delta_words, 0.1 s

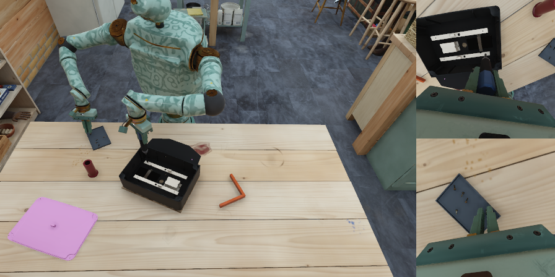R -598 1042 928, 0 95 -33, -100 0 1, 8. L -246 850 719, -1 100 -1, -73 0 68, 27. Base. Camera 1083, 3 76 65, 100 -4 0

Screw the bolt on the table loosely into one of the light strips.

R right 0 tipaway 0 open 1 L down 1 away 1 close 27
